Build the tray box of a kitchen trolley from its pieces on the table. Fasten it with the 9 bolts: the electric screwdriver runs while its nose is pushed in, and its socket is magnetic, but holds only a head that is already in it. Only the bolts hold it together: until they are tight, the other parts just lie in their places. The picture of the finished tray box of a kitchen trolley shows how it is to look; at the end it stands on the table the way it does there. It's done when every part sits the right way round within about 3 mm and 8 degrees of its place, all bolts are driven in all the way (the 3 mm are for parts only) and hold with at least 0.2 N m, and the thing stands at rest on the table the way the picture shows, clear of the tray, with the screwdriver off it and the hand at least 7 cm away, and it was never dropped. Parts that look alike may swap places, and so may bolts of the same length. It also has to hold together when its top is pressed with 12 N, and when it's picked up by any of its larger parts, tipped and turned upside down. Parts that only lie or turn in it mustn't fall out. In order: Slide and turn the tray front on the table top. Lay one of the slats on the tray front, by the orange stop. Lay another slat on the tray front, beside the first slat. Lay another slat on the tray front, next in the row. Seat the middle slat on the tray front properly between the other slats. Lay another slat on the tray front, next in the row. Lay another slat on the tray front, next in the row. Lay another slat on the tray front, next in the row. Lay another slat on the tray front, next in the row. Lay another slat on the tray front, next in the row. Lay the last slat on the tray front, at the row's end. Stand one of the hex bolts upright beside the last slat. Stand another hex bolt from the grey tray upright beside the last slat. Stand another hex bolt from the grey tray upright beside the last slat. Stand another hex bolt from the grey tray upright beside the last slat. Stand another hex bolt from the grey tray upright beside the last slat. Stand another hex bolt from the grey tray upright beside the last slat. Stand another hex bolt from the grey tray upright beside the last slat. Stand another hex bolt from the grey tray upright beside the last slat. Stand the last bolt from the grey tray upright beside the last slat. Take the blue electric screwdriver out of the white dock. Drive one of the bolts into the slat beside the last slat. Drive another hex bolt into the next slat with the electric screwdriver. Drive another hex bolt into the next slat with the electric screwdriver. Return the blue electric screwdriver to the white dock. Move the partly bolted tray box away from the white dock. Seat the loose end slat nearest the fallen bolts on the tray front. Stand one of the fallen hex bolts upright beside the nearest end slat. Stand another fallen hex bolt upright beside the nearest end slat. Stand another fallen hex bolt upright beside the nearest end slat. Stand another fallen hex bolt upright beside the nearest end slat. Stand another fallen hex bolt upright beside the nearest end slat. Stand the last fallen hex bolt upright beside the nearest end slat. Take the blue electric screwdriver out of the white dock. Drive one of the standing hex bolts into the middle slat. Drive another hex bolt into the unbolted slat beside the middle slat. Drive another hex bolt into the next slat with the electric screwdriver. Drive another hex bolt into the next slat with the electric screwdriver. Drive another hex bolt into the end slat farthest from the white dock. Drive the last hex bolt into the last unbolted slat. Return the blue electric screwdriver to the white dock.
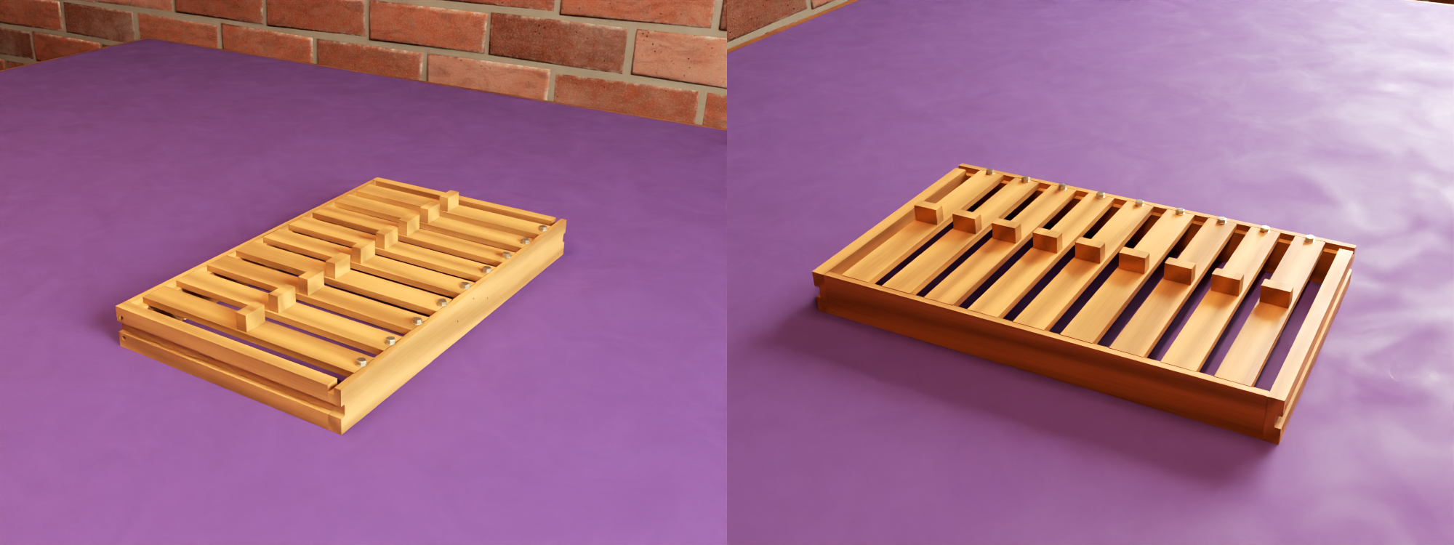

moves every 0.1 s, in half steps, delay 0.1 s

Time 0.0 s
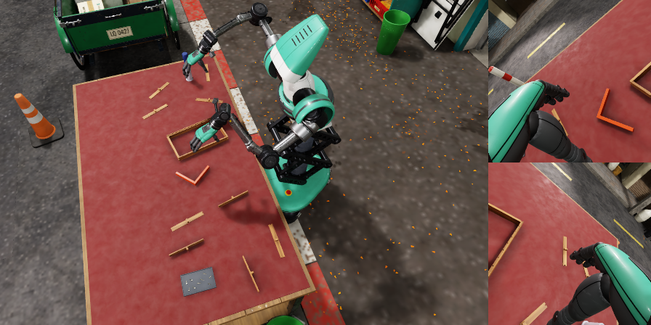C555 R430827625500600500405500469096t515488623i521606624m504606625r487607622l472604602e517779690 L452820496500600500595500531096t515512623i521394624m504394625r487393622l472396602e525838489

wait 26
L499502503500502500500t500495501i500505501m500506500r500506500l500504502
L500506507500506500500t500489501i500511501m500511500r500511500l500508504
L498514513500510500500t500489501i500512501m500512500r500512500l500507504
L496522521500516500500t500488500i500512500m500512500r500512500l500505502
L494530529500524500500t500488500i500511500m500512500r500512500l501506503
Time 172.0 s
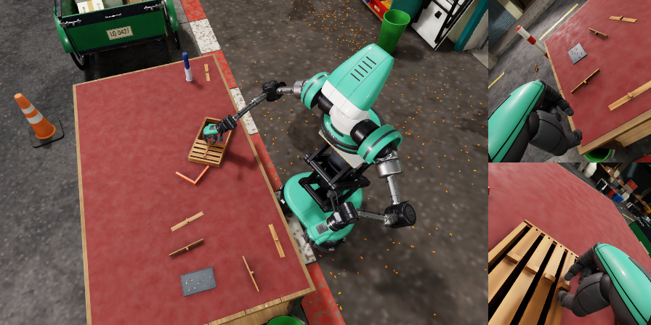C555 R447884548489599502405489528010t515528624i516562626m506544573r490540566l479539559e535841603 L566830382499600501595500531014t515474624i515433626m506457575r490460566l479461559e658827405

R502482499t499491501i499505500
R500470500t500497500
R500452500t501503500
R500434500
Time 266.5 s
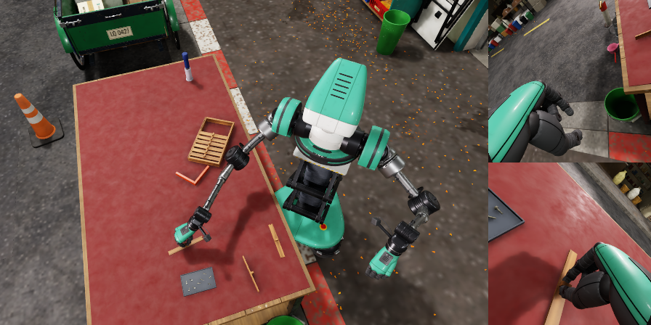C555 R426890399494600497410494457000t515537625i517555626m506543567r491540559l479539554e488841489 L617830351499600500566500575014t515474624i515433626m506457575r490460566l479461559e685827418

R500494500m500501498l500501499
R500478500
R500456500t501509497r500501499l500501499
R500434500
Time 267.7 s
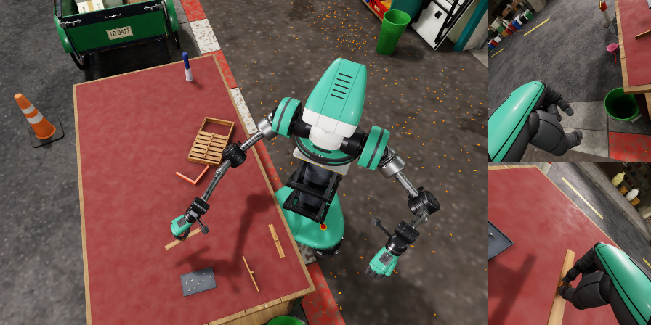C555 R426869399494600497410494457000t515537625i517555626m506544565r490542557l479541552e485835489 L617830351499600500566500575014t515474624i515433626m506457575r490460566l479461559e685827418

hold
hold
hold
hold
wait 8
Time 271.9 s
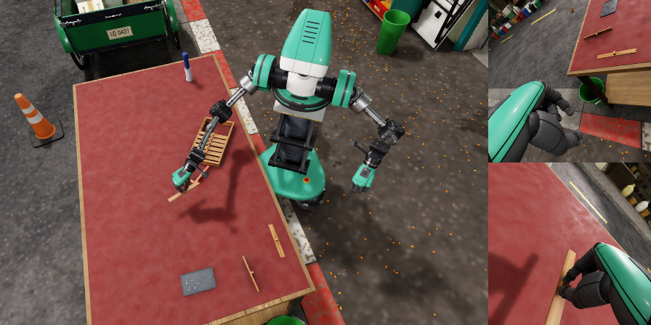C555 R421869464495600496418494443000t516536625i517555626m506544565r490542557l479541552e465835562 L617830443499600500555500584014t515474624i515433626m506457575r490460566l479461559e674827520

B452463514
B454464514
B456466513
B458468512
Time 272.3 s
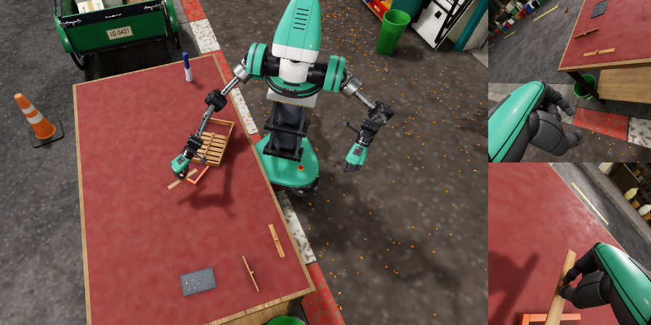C555 R417869482495600496420494440000t516536625i517555626m506544565r490542557l479541552e458835582 L614830470499600500551500586014t515474624i515433626m506457575r490460566l479461559e668827549

B461470511
B464472510
B467475509
B471478508
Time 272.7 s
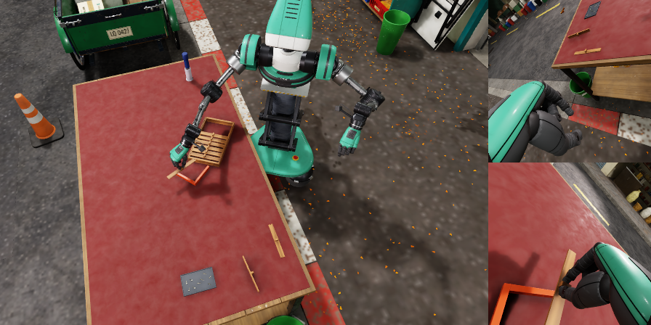C555 R414869497495600496422494437000t516536625i517555626m506544565r490542557l479541552e451835598 L611830492499600500548500588014t515474624i515433626m506457575r490460566l479461559e662827572

B475480507
B479483506
B484487505
B488491504
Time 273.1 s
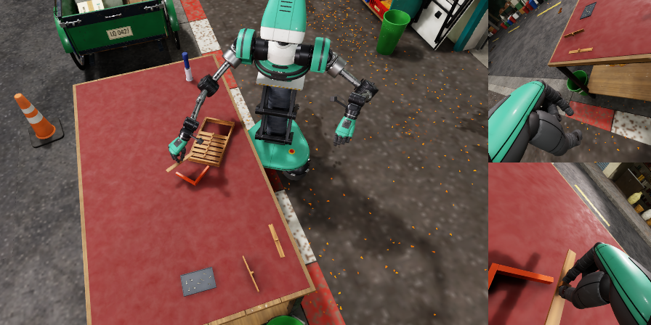C555 R411869507495600496424494436000t516536625i517555626m506544565r490542557l479541552e446835609 L608830506499600500546500589014t515474624i515433626m506457575r490460566l479461559e658827587

B492494502
hold
hold
hold
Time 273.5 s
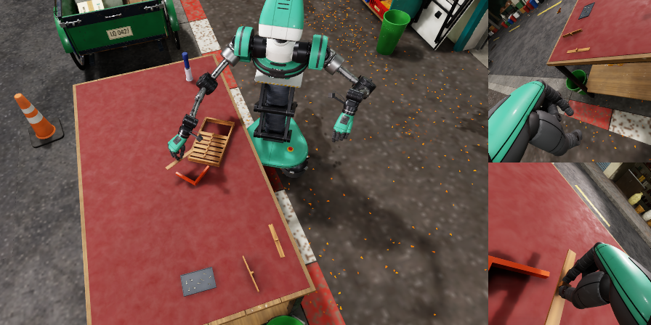C555 R410869510495600496424494435000t516536625i517555626m506544565r490542557l479541552e444835612 L608830511499600500546500589014t515474624i515433626m506457575r490460566l479461559e657827592

hold
hold
hold
hold
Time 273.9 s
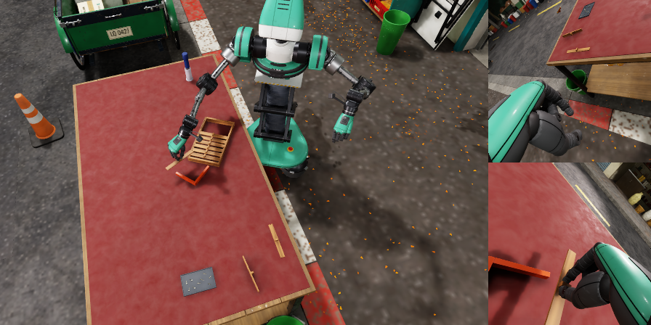C555 R411869510495600496424494435000t516536625i517555626m506544565r490542557l479541552e445835612 L608830510499600500546500589014t515474624i515433626m506457575r490460566l479461559e657827592

hold
hold
hold
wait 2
R503500505500496500500
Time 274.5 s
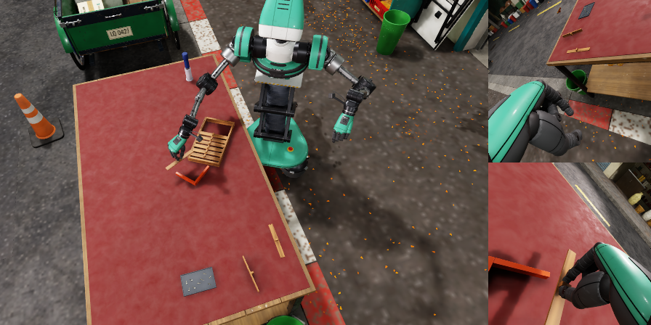C555 R411869510495600496424494435000t516536625i517555626m506544565r490542557l479541552e445835612 L608830510499600500546500589014t515474624i515433626m506457575r490460566l479461559e657827592

R506500510500490500500
R510500517500484500500
R515498522500478500500
R519500528500472500500
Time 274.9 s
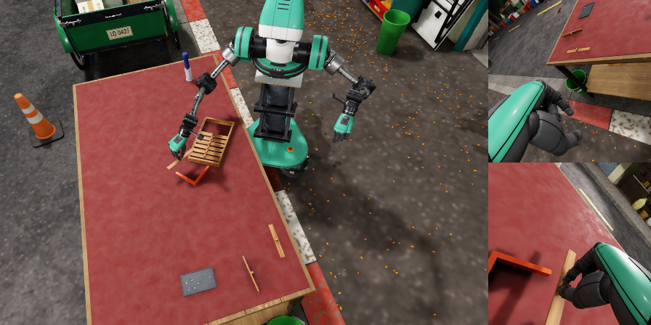C555 R412869512495600495429493430000t516536625i517555626m506544565r490542557l479541552e443837615 L608830510499600500546500589014t515474624i515433626m506457575r490460566l479461559e657827592

R521500532500466500500
R522500534499464498500
R523500533501466497500
R523500533502466499500
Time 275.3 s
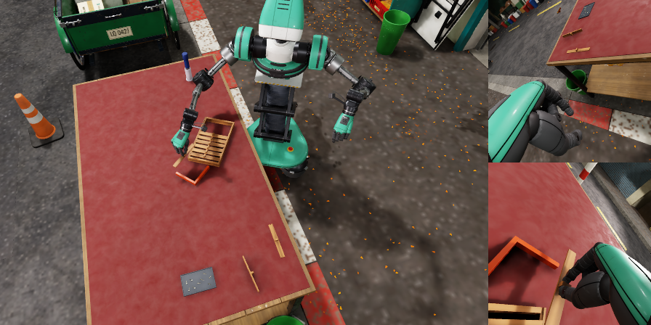C555 R416869518496600494447493415000t516536625i517555626m506544565r490542557l479541552e437840626 L608830510499600500546500589014t515474624i515433626m506457575r490460566l479461559e657827592

R523500533500464500500
R523498533499466498500
R524500534501466497500
R523500535502466499500
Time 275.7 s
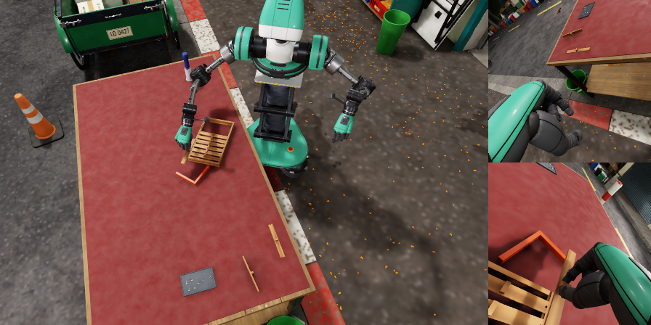C555 R422869525497600493470493405000t516536625i517555626m506544565r490542557l479541552e433840635 L608830510499600500546500589014t515474624i515433626m506457575r490460566l479461559e657827592

R522500534500464500500
R522500534499464498500
R523500533501466497500
R523500533502466499500
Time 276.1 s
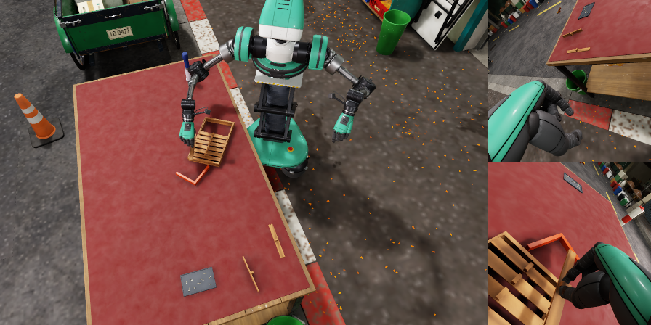C555 R427870533499600493496493400000t516536625i517555626m506544565r490542557l479541552e429838643 L608830510499600500546500589014t515474624i515433626m506457575r490460566l479461559e657827592

R523500533502466499500
R523500533501466497500
R523500533499466498500
R522500534500466500500t501509497
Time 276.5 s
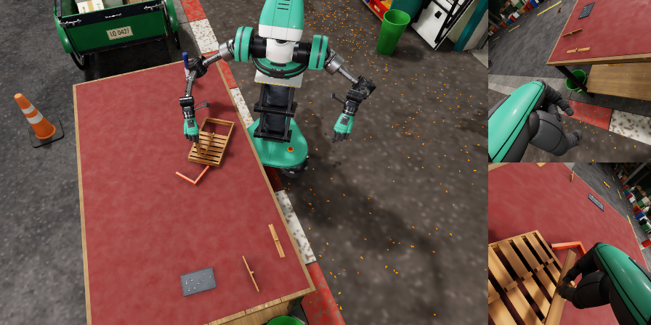C555 R432870540501600494522493403000t516536625i517555626m506544565r490542557l479541552e427836649 L608830510499600500546500589014t515474624i515433626m506457575r490460566l479461559e657827592

R522500534502464499500
R522500534502464499500e494488513
R522500534502466499500
R522502534502466499500
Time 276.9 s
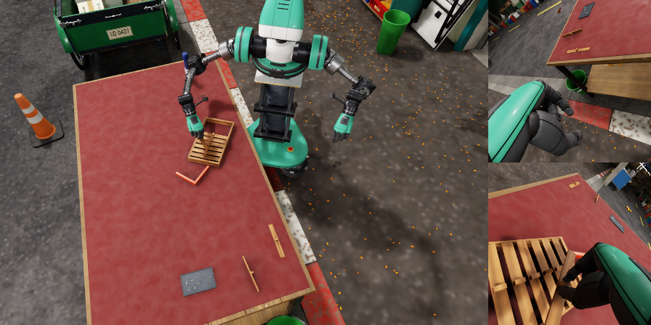C555 R437870547502600494547493412000t516537625i517555626m506544565r490542557l479541552e426834653 L608830510499600500546500589014t515474624i515433626m506457575r490460566l479461559e657827592

R522500534500466500500
R523500533500466500500
R523500533502466499500
R523500533502466499500
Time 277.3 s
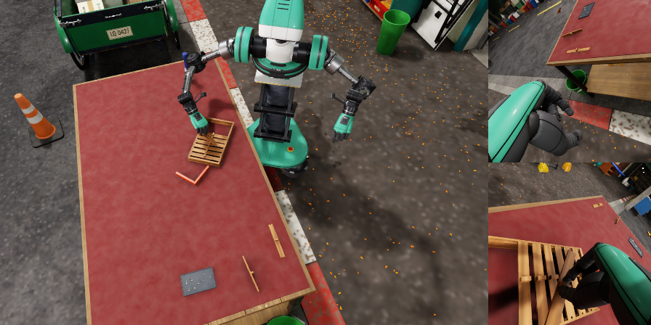C555 R442870554503600495567494426000t516537625i517555626m506544565r490542557l479541552e425833655 L608830510499600500546500589014t515474624i515433626m506457575r490460566l479461559e657827592

R522500534502466499500
R522500534502464499500
R523500533502464499500
R524500530500466500500
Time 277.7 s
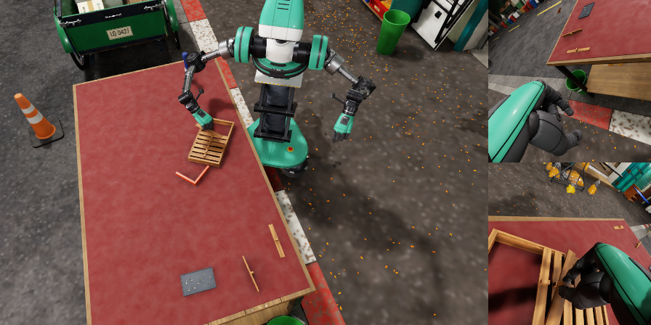C555 R447870562505600497584494446000t516537625i517555626m506544565r490542557l479541552e425833656 L608830510499600500546500589014t515474624i515433626m506457575r490460566l479461559e657827592

R522502531500468500500
R519506528502468499500
R515512522502472499500
R511522512
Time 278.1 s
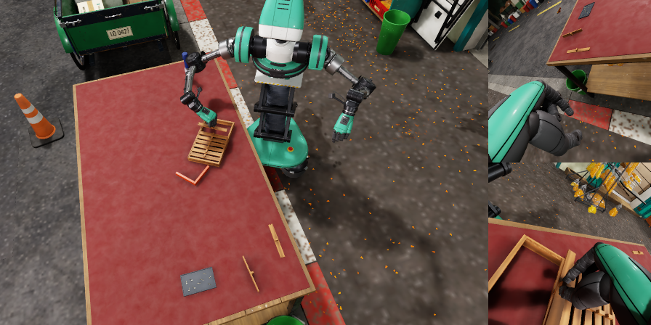C555 R452871569506600498596494472000t516537625i517555626m506544565r490542557l479541552e426834655 L608830510499600500546500589014t515474624i515433626m506457575r490460566l479461559e657827592

R507530508500496500500
R503530505
R502526503
R500518500
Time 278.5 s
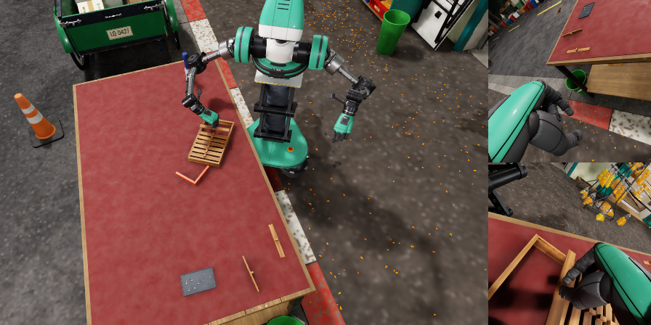C555 R453877570506600498597494476000t516537625i517555626m506544565r490542557l479541552e426836656 L608830510499600500546500589014t515474624i515433626m506457575r490460566l479461559e657827592

R499512498
hold
hold
hold
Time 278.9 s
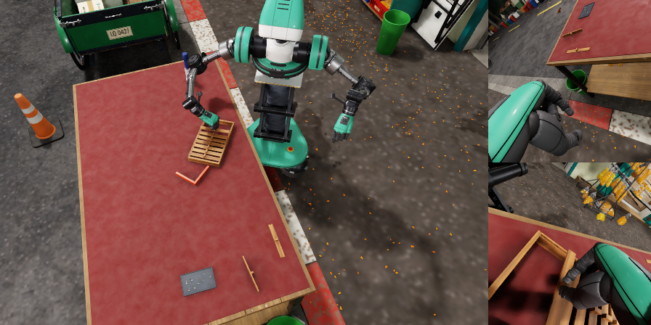C555 R453880570506600498597494476000t516537625i517555626m506544565r490542557l479541552e427837656 L608830510499600500546500589014t515474624i515433626m506457575r490460566l479461559e657827592

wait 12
R501500502
R502504503499508494500
R504508502497514490500
R501510502496510493500
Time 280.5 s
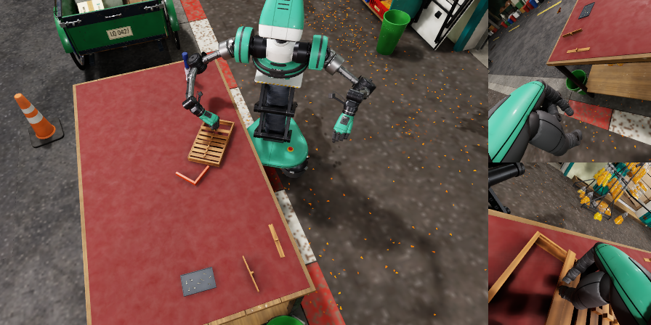C555 R454880571509600498596491472000t516537625i517555626m506544565r490542557l479541552e427837657 L608830510499600500546500589014t515474624i515433626m506457575r490460566l479461559e657827592

R500508500498502497500
R500508500499500498500
R500508500
R501506502
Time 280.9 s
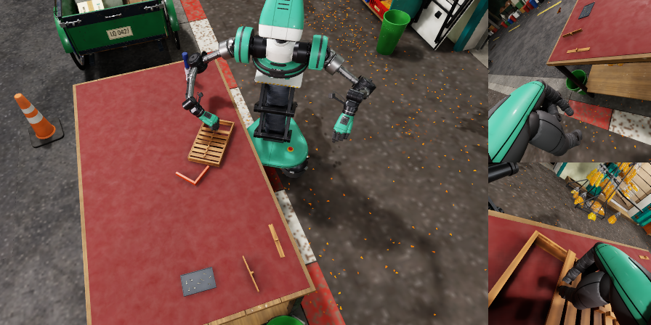C555 R454882570511599496595488470000t516537625i517555626m506544565r490542557l479541552e427837659 L608830510499600500546500589014t515474624i515433626m506457575r490460566l479461559e657827592

R501504502
R498502501
R496500500
R494500501
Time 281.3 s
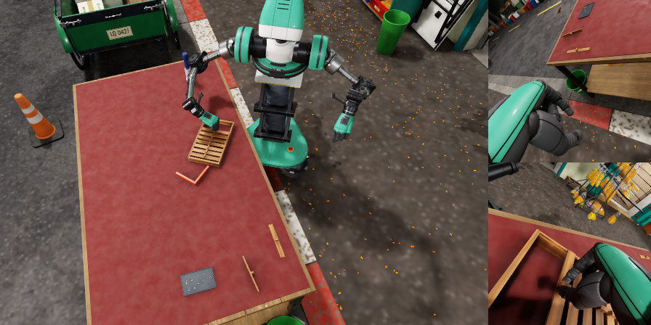C555 R454883571511599496595488470000t516537625i517555626m506544565r490542557l479541552e427838660 L608830510499600500546500589014t515474624i515433626m506457575r490460566l479461559e657827592

R494500501
R497502502501500502500
R500502500502500503500t500507498
R500504500501500506500t499505498i501492497
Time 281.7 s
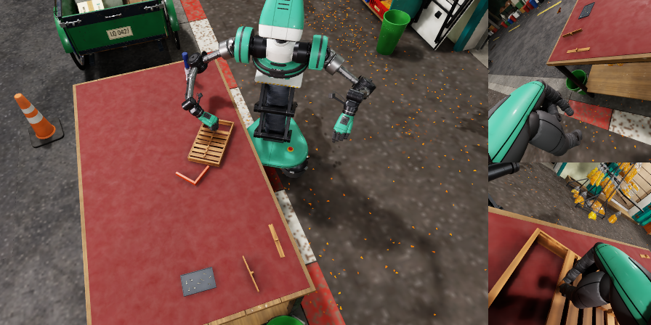C555 R453884571510599496595489469000t516540624i517552626m506544565r490542557l479541552e427838660 L608830510499600500546500589014t515474624i515433626m507457575r490460566l479461559e657827592

R501504502501500506500
R501502502
R500502500t500505499
R502502499
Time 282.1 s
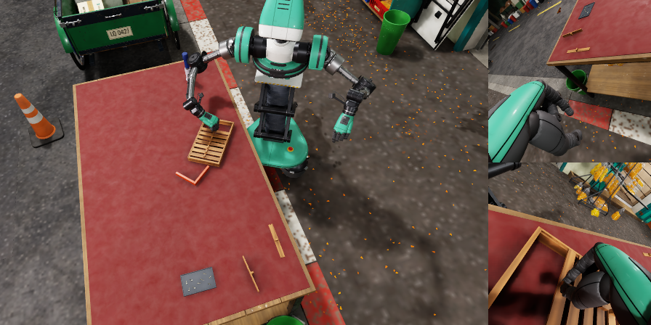C555 R453884571507600497595492469000t515540624i517552625m506544565r490542557l479542552e427837659 L608830510499600500546500589014t515474624i515433626m506457575r490460566l479461559e657827592

hold
Rt501506498i501493498
Ri501494498
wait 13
Rt501506498
Rt500503499i500497499
Rt500499500i500501500
hold
Rt500498500i500502500
Rt500497500i500502500
Rt500496500i500503500
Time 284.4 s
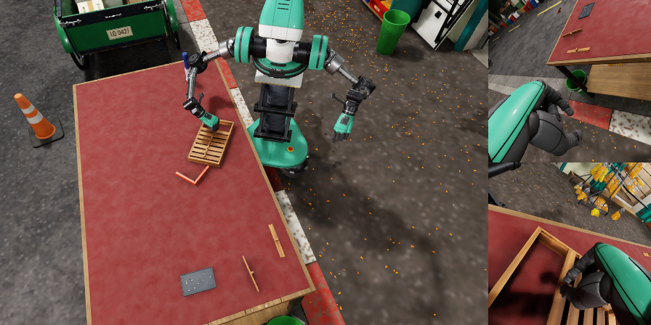C555 R453884571507600497595492469000t516539624i517554626m506544565r490542557l479542552e427837659 L608830510499600500546500589014t515474624i515433626m506457575r490460566l479461559e657827592

Rt500491501i499508500m500500502r500499504l500499503
Rt500490501m500501504r500499505l500498505
R500500500t500490501m500500505r500498506l500498505
Rt499491501i499502500r500499505l500499504
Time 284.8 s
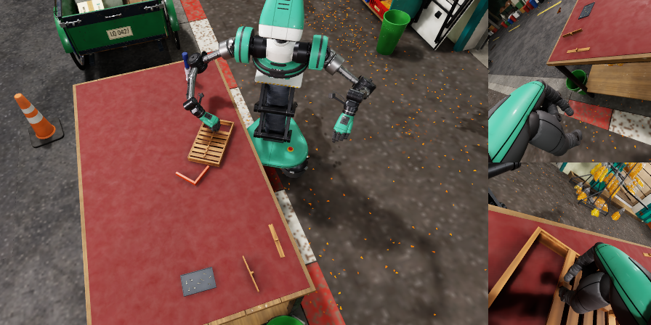C555 R454884571507600497595492469005t516533624i516561625m506545568r490541561l479540556e427837659 L608830510499600500546500589014t515474624i515433626m506457575r490460566l479461559e657827592

Rm500500502l500500503
Rm500500502r500500502l500500502
Rm500500502
Rm500500502
Rm500500502
hold
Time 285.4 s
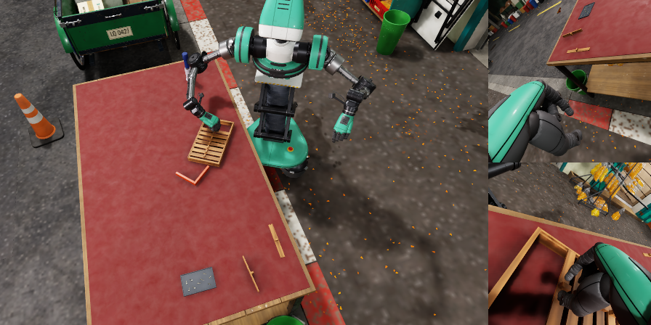C555 R454884571507600497595492469010t515529624i515562625m506544573r490540566l479539559e427837659 L608830510499600500546500589014t515474624i515433626m506457575r490460566l479461559e657827592

R498496501t499497501
R498490501t499492501i499505500m500499501
R500480500t500495500
R500466500t501501500e491482501
R500446500i500502500
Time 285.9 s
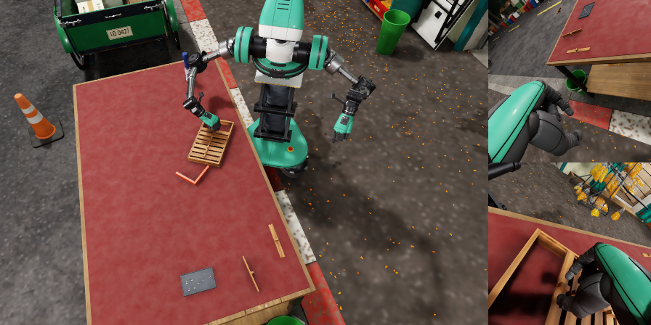C555 R453882571507600497595492469017t514523625i515565625m506544574r490540566l479539559e427837659 L608830510499600500546500589014t515474624i515433626m506457575r490460566l479461559e657827592

R500432500t500503500
R500438500
R501456502
R500478500
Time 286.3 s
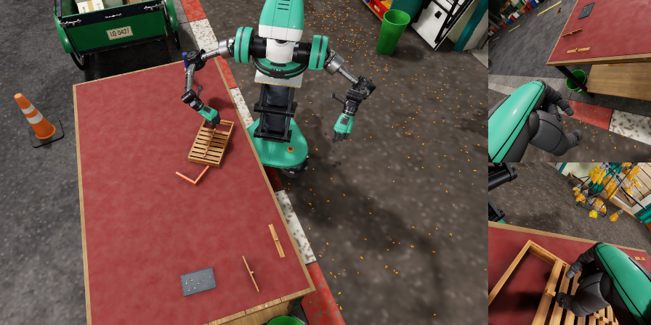C555 R453869571507600497595492469015t515526625i515567625m506543574r490540566l479539559e425832659 L608830510499600500546500589014t515474624i515433626m506457575r490460566l479461559e657827592

hold
R500500500
hold
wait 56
B501501500
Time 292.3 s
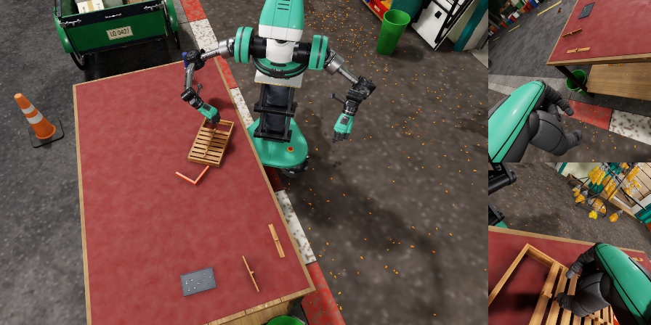C555 R453867571507600497595492469015t515526625i515567625m506543574r490540566l479539559e424831658 L608830510499600500546500589014t515474624i515433626m506457575r490460566l479461559e657827592

B504502500
B507504500
B510506500
B513507500
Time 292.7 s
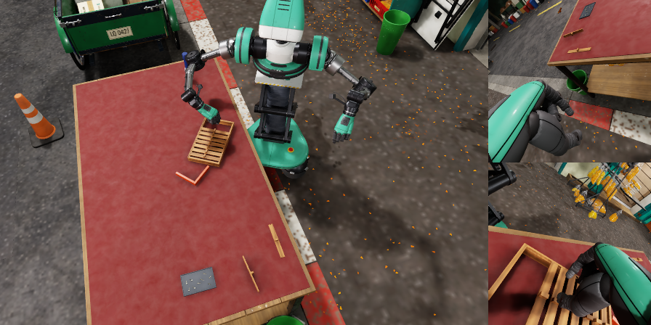C555 R454867569507600497595492469015t515526625i515567625m506543574r490540566l479539559e425831657 L608830508499600500546500589014t515474624i515433626m506457575r490460566l479461559e657827590

B516509500
B519511500
B522513500
B524514501
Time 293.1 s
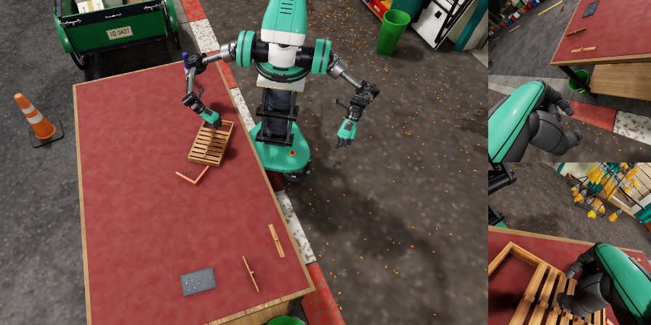C555 R457867561507600497595492469015t515526625i515567625m506543574r490540566l479539559e427831649 L611830500499600500546500589014t515474624i515433626m506457575r490460566l479461559e660827583

B527515501
B530517500
B532519500
B534520500
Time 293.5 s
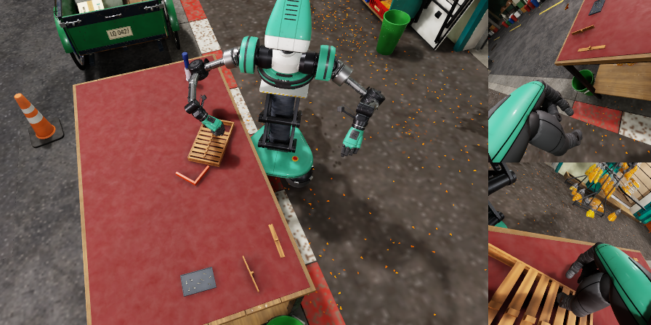C555 R461867547507600497595492470015t515526625i515567625m506543574r490540566l479539559e431831636 L615830487499600500546500589014t515474624i515433626m506457575r490460566l479461559e664827570

B536520500
B537521500
B539523501
B541524500
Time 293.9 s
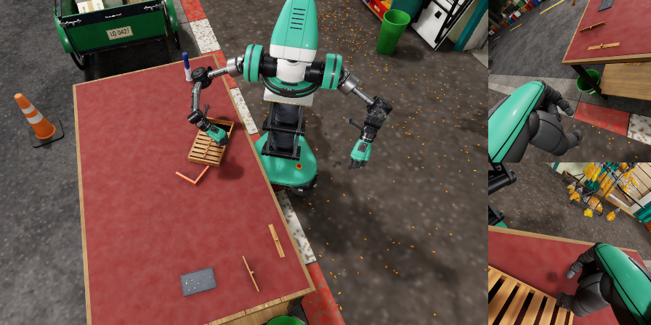C555 R467867530507600497595492470015t515526625i515567625m506543574r490540566l479539559e437831620 L621830469499600500546500589014t515474624i515433626m506457575r490460566l479461559e669827554

B542524500
B542524500
B543525501
B544525501
